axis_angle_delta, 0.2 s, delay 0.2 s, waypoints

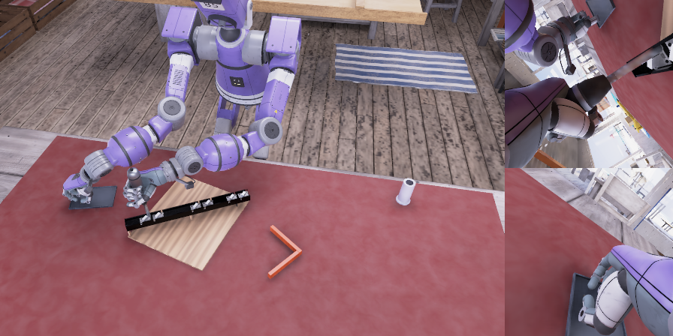R 622 -417 8, 1 -6 -100, 0 -100 6, 3, tips 18 34 106, 19 61 108, 7 43 74, -10 40 66. L 730 -152 175, 98 -16 -14, 17 98 7, 0, tips 35 -63 103, 20 -36 70, 5 -35 69, -9 -32 64. Base. Camera 1408 366 1082, -70 -16 -70, -21 98 -1

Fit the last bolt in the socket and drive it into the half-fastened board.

right position: 0.0 -0.1 -0.7; rotation: -0.07 -0.43 0.90 0.1; gripper: 0.3; thumb: 0.0 0.1 0.0; index: 0.0 0.0 0.0; middle: 0.0 0.0 0.0; ring: 0.0 0.0 0.0
left position: 0.0 0.0 -0.4; rotation: 0.03 0.09 1.00 0.7; thumb: -0.1 -0.2 -0.1; index: 0.2 -0.8 -1.4; middle: 0.0 -0.8 -1.1; ring: -0.1 -1.2 -1.0
base: 0.0 0.0 0.0
